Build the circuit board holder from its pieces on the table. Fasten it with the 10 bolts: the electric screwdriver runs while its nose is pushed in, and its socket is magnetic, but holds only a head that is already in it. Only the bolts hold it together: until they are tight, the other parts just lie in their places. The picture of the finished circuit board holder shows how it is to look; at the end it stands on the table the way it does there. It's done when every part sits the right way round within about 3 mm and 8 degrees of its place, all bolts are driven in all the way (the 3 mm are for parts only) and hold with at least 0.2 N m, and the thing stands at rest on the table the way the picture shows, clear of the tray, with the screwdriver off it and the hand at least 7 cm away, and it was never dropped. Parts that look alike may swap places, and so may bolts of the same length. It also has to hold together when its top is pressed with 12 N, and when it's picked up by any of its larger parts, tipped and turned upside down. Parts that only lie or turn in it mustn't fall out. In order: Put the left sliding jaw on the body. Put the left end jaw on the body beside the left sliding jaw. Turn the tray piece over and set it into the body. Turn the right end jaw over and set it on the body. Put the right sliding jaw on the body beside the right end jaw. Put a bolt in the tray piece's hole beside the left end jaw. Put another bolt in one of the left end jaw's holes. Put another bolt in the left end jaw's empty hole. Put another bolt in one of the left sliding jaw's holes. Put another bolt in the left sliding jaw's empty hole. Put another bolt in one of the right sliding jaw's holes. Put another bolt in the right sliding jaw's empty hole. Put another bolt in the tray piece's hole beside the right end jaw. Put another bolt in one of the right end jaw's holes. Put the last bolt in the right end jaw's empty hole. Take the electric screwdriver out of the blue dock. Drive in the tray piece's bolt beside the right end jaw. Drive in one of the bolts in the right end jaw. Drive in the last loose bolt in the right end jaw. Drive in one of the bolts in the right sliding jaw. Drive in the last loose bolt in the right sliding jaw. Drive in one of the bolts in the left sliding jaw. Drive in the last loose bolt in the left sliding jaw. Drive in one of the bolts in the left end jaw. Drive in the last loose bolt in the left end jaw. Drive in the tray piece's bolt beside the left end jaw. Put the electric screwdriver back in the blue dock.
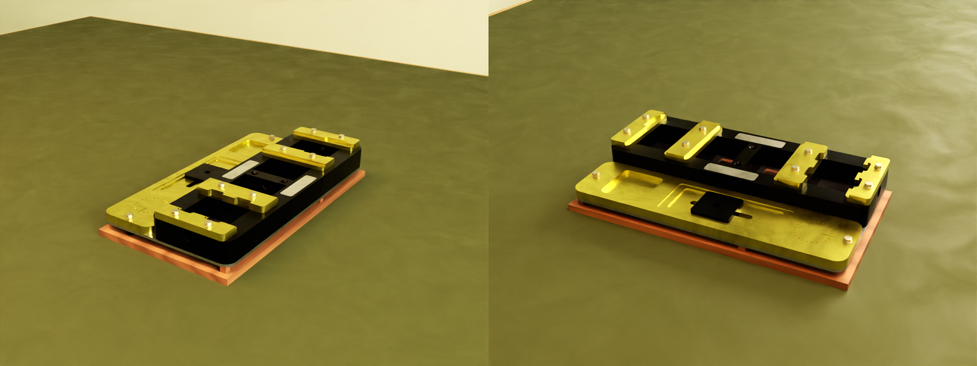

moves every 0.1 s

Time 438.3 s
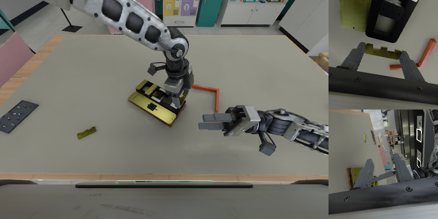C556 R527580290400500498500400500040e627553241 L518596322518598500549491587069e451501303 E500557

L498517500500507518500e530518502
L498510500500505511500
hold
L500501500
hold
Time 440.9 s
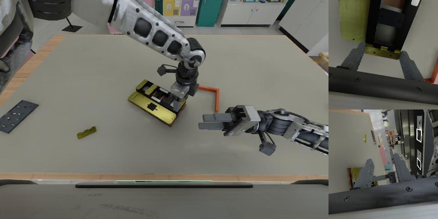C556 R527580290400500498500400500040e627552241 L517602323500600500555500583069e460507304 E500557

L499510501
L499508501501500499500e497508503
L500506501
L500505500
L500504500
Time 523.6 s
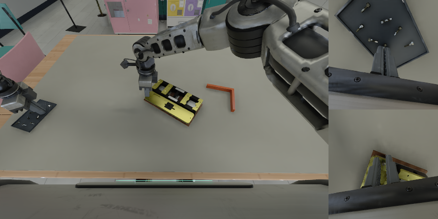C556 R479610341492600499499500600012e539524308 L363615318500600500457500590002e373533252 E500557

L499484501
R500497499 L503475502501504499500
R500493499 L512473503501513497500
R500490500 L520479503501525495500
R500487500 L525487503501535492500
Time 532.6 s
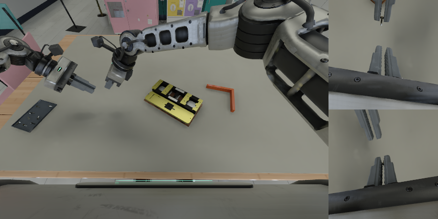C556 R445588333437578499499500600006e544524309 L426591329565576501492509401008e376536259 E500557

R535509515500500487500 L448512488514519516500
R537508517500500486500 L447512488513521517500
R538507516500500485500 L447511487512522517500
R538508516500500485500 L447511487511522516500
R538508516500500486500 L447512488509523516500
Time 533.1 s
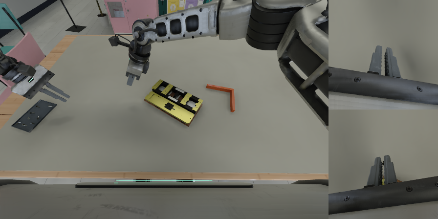C556 R464592342459591499498500600006e547520309 L398597322539592501451522416008e373534250 E500557

R538508517500500486500 L446512488508524517500
R538507517500500486500 L447511488506524517500
R535507516500501487500 L448510488505524516500
R530509514500500488500 L449509489504523516500
R522510509500500490500 L456508490502520514500
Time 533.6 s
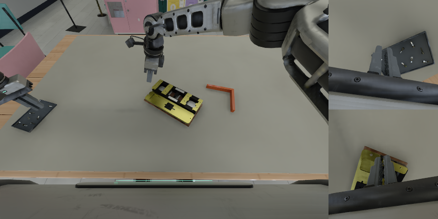C556 R483596351482598499499501600006e547520309 L370603315510599501415509448008e372532245 E500557

R511511504500500493500 L469506493501515510500
R504511502501500495500 L482503496500509506500
R501508501
L498500500
R500501500
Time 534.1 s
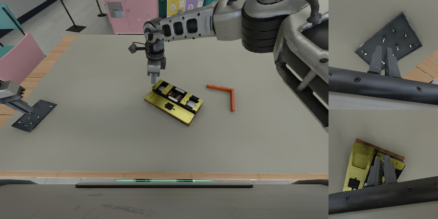C556 R487601352490599500499500600006e545522308 L360604312500600500408500462008e372532243 E500557

hold
hold
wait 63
R500501500 L500505500
R500503500 L500512500500499500500
R500504500 L500517499500498500500
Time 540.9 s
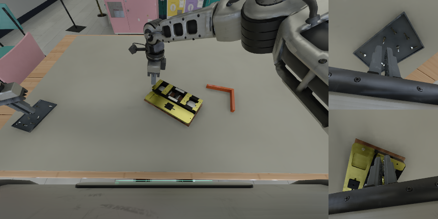C556 R486601352489599500499500600006e545522308 L360608313500600500408500461008e372532244 E500557

R500504500 L500517499
R500503500 L500515499500499501500
L500512500
R500501500 L500509500
R500502500 L500505500
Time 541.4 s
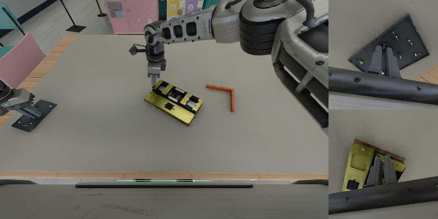C556 R486603352489599500499500600006e544523308 L360614312499600500409499460008e372534246 E500557

L500503501
R501501501 L500503501
R500501501 L500503500
R498501500 L500502500
L500502500
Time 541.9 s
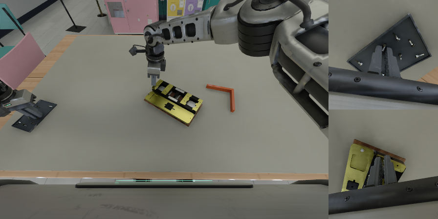C556 R486603352490599500499500600006e544524309 L360615313499600500409499460008e372535246 E500557

R499501498
R500501499
R500501500
R500501501
hold
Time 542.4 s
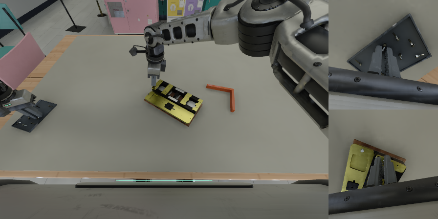C556 R486603352489599500499500600006e544524309 L360615313500600500409500460008e372535246 E500557

hold
hold
hold
hold
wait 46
R500500500500500500505 L500502500500500500497
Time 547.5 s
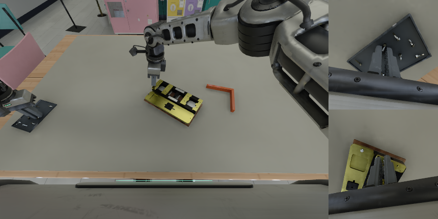C556 R486603352489599500499500600006e544524309 L360615313500600500409500460008e372535246 E500557

R500502500
R500504500 L500502500
R499504500 L500502500500499500497
R499503500
hold
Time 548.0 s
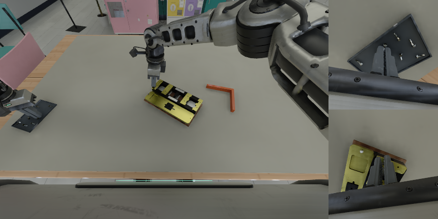C556 R486605352489599500499500600006e544525309 L360615313500600500409500459002e372535246 E500557

R500501500500500500514 L499502500500501500505
R500501500499500500506
L499502500500500500500
hold
hold
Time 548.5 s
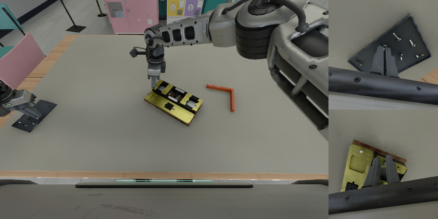C556 R486605352489599499499501600012e543525309 L360615313500600500409500459002e372535246 E500557

L500493499
L501482499
R500494500 L510474502500496497500
R500486500 L523473505500490494500
R492482497501501503500 L537478508499485490500
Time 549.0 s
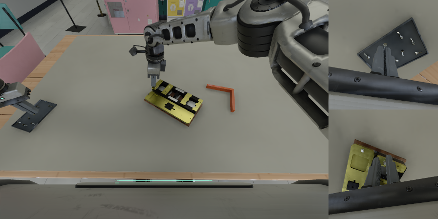C556 R486602352489599499499501600012e544523308 L365606314504600501412504453002e372533244 E500557

R482482491500501507500 L547486510498480486500
R473484487500500511500 L552491512496478484500
R468487486500499513500 L552492512495478484500
R465490484500499514500 L552492512494479485500
R463490483500500515500 L551492512493479485500
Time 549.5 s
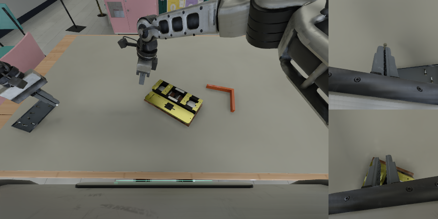C556 R472594345470595500499500600012e546520309 L392600320530595500440520423002e373534249 E500557

R463490483500500515500 L551492512492479484500
R463489483500500515500 L552492511491479484500
R462490483500500515500 L552492511489480485500e505504515
R463490484500500515500 L552492511488481485500
R465491486500500514500 L550491512488482485500
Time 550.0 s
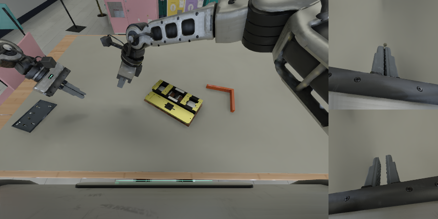C556 R452589336445584499499500600012e545522309 L420596327556583501478515404002e375538257 E500557

R469492488500499512500 L548492510487483485500
R477493490500499510500 L538493508489486488500
R485495493500500507500 L527495506492491492500
R492498495500500504500 L515497503496495495500
R496499498
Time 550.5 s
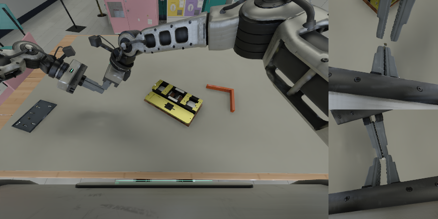C556 R441586331433574499498500600012e543525308 L438593331571571501501500400002e378541262 E500557

L500500500
hold
hold
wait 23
R498503500
R494506500
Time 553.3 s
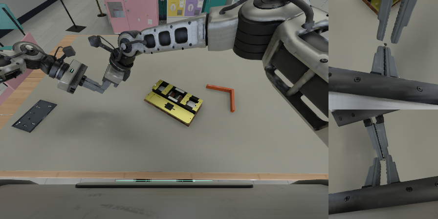C556 R440586331433574499498500600012e543526308 L438593331571571501502500400002e378541262 E500557

R493507500
R494506500
R497504500
hold
hold
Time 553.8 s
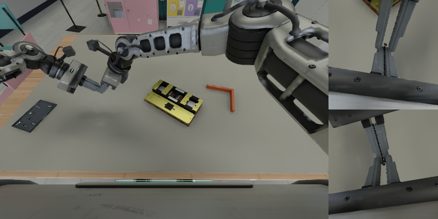C556 R438589331433574499498500600012e540528308 L438593331571571501502500400002e378541262 E500557

R500500500500500500488
hold
hold
hold
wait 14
L500500500500500500515
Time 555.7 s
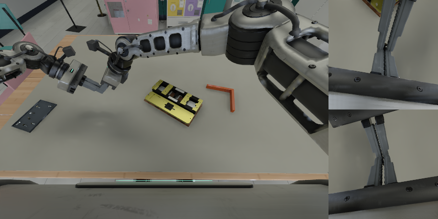C556 R438589331433574499498500600006e540528308 L438593331571571501502500400004e378541262 E500557

L500500500500500500507
hold
hold
hold
R504497501 L493496500498498501500
R509494502 L483492500496496502500
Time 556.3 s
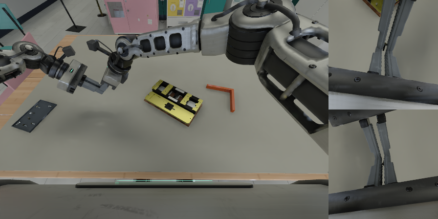C556 R439588331433574499498500600006e541527308 L437592331570571501503499400008e378541262 E500557

R516496505500500497500 L471495499488487505500
R520501508500500493500 L463502497478475509500
R526504513500500491500 L459508496473468511500
R530506516500500490500 L458510497474466512500
R532507517499500489500 L458509498475465512500
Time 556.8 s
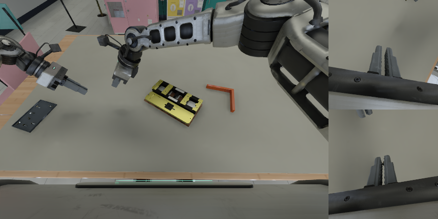C556 R450589336442582499498500600006e546524309 L417593329558581502547468418008e375537258 E500557

R532506517500500489500 L458507497477464512500
R532505517500500489500 L458507497479463512500
R533505518500500489500 L457508498480461512500
R533505518500500489500 L457509498482460512500e499493498
R532505518500500489500 L458509496484460513500
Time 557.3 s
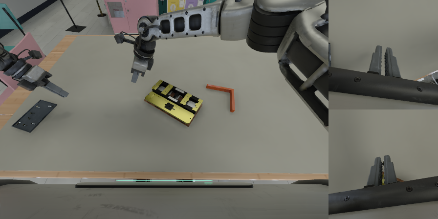C556 R468592346460591499498501600006e548522309 L394598327539592501591462485008e375535255 E500557

R531506517500500489500 L458508496486460513500
R531507516500500488500 L458508497487459512500
R530506517500500489500 L458507498490458512500
R529505516500500489500 L458508497492458512500
R526507514500500490500 L457508496493458512500
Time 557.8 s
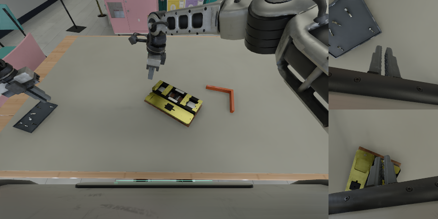C556 R484596355479598499498501600006e547523309 L372603325516599501578486560008e374535255 E500557

R521508511501500491500 L458507497495458512500
R513510507500500493500 L465505498497464510500
R505511503500500496500 L473503498499473508500
R501509501500500498500 L484502499500485505500
R501506500
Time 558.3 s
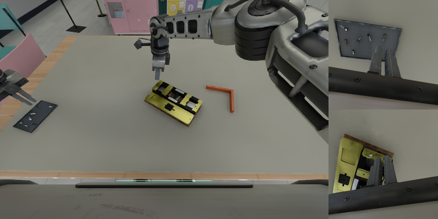C556 R490601359489599499498501600006e543526308 L355606324500600500534500594008e375535256 E500557

R501503500
L500500500500500500500
L500500500
hold
hold
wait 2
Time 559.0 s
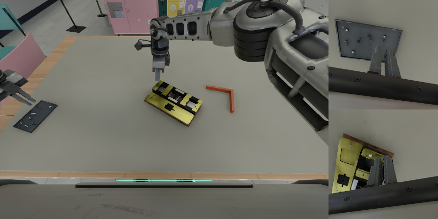C556 R491602359490599499498501600006e543526308 L355606324500600500534500594008e375535256 E500557

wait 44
R500501500 L500501500
R500503500 L500508500500502500500
R500505500 L500515500500504500500
R500504500 L499518500500504500500
R500503500 L499517500500503500500
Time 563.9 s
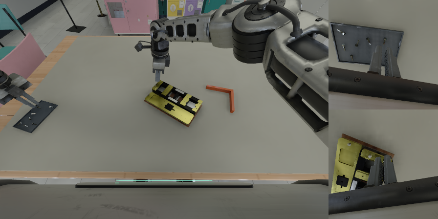C556 R491603359490599499498501600006e543527308 L355611324500600500538500593008e375537257 E500557

R500503500 L499514500
R500503500 L500511499
R500502500 L500507500
R500502500 L500505500
R501501500 L500504501
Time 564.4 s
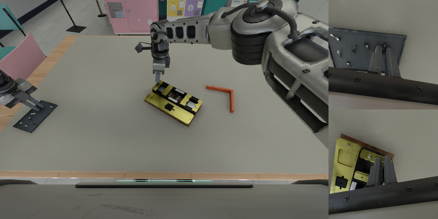C556 R491604359490599499498501600006e543528308 L355616324500600500539500592008e376539258 E500557

R501501500 L501503500
R500501500 L500502500
R498500500
R498500499 L499501500
R500501498
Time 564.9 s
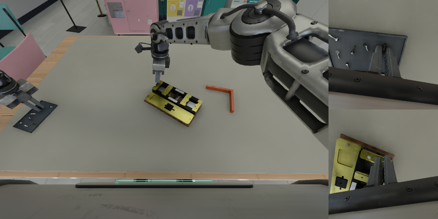C556 R491605359490599499498501600006e543528308 L355617324500600500539500592008e376539259 E500557

R500501499
R500502500
hold
hold
hold
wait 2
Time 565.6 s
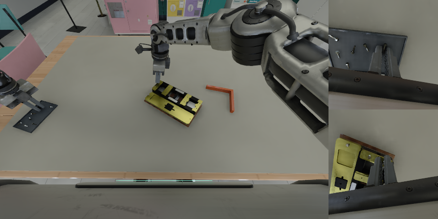C556 R491605359490599499498501600006e543529308 L355617324500600500539500592008e376539259 E500557

hold
hold
hold
hold
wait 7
L500501500
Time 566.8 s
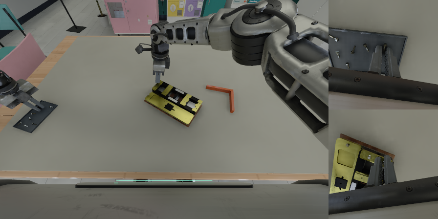C556 R491605359490599499498501600006e543528308 L355617324500600500539500592008e376539258 E500557

R500500501500500500505 L500501500500500500497
R500501500
R499503499 L501501501500500500497
R500504500
R500503500
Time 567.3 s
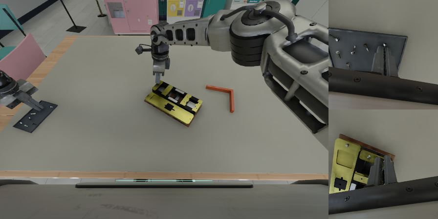C556 R491606359490599499498501600006e543529308 L355617324500600500538500592002e376539259 E500557

L500501500500500500505
R500501500500500500515
R500500500500500500506
R500500500500500500495
hold
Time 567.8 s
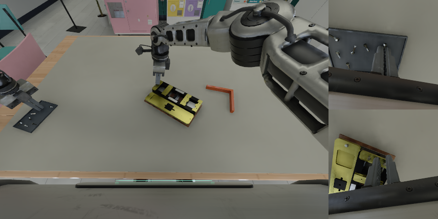C556 R491606359489599499498501600016e543529308 L355617324500600500538500592002e376539259 E500557

R500500501500500500496
hold
L500499500
L500490501
R500499500 L501479501500502500500
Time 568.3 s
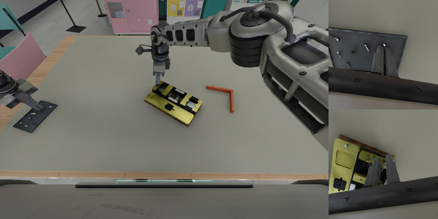C556 R491606359489599499498501600012e543529308 L355616323500600500539500592002e376538258 E500557

R500494499 L510474502500508498500
R499488499 L519475503500516495500
R493483496500500502500 L530483502501528492500
R486482492500500505500 L538490502503536489500
R478486488500500508500 L542493501505540488500
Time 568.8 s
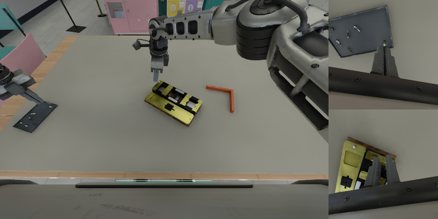C556 R488600357486599499498500600012e545525309 L367605325510599501570492571002e374535255 E500557

R473490485500500510500 L543493501506540488500
R469492483500500511500 L542494502508540488500
R469493483500500512500 L542495504510540488500
R468493483500500512500 L542495504512539488500
R469492484500501512500 L543493504513538488500
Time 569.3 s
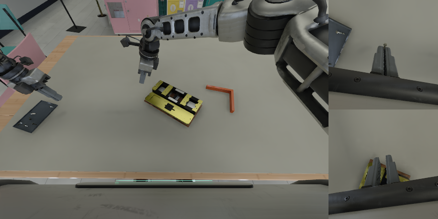C556 R472595348467594499498500600012e547523309 L390602327532595501595468502002e375536255 E500557

R468492484500500512500 L544493503515538488500
R469492484500500511500 L544494503517537488500
R468492483500500511500 L544495503519536488500e502502505
R468491484500500512500 L544494503520536488500
R469492484500500512500 L543493504522535488500
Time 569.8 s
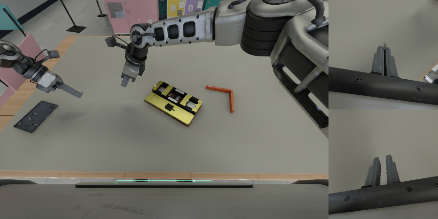C556 R455591339447585499499500600012e546524309 L413598329552585501563462432002e376538258 E500557

R470492485500500511500 L543494504523533488500
R473493485500500510500 L541493503524532489500
R478494487500500508500 L539493503524530489500
R484495491500500506500 L532494502521524491500
R489497494500500504500 L524496501516517493500
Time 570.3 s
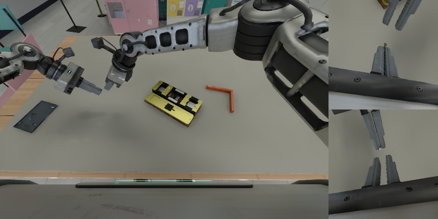C556 R442588332434575499499500600012e543526308 L434595331568573501510493401002e378543261 E500557

R494498497 L513498500508509496500
hold
hold
hold
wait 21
R499501500
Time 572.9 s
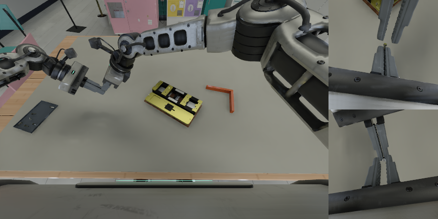C556 R441587331433574499499500600012e543526308 L438595331571571501502499400002e378544262 E500557

R497505501
R494508501
R494508499
R495505499
hold
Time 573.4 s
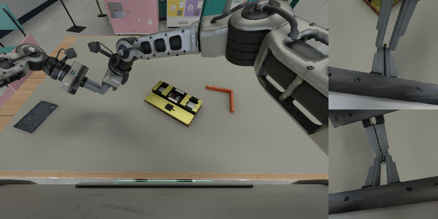C556 R438590331433574499499500600012e540529308 L438595331571571501502499400002e378544262 E500557

hold
R500500500
R500500500500500501488
hold
hold
L500500500501500500500
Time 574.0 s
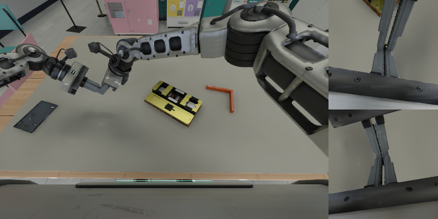C556 R438590331433574499499500600006e540529308 L438595331571571501502499400002e378544262 E500557

hold
hold
hold
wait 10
L500500500500500500515
L500500500500500500507
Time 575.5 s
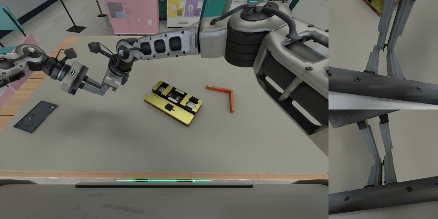C556 R438590331432574499499500600006e540529308 L438595331571571501502500400015e378544262 E500557

R501500500 L499499500
R508497501500500498500 L492495500499499500500
R518494503500500496500 L483491500496496501500
R532497505500500492500 L474494498487487505500
R543504506500500488500 L469501497478476508500
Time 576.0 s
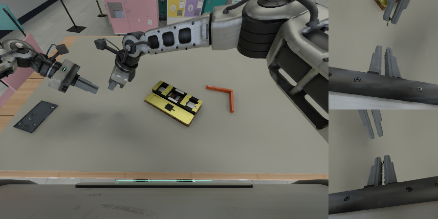C556 R448589333439579500499500600006e545525309 L429592330567574501516487402008e377542260 E500557

R549508508500500486500 L467506496474470509500
R551510510500500485500 L466508494474468510500
R552510511500499484500 L466507493475467510500
R553509512500499484500 L465506493476466510500
R553509512500500484500 L465506494478465510500
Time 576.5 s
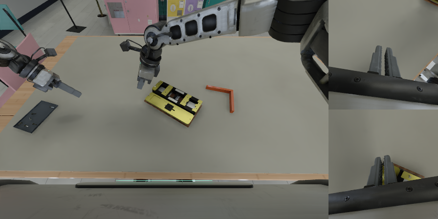C556 R476594339463593500498499600006e555517309 L411596327553585501571457444008e375538256 E500557

R553509511500500484500 L465506494479464510500
R550509510500500485500 L465506494480463510500
R545508509500500485500 L465506495482463510500
R532511506500500488500 L465507495483462510500
R516514502500500492500 L464507495484461510500
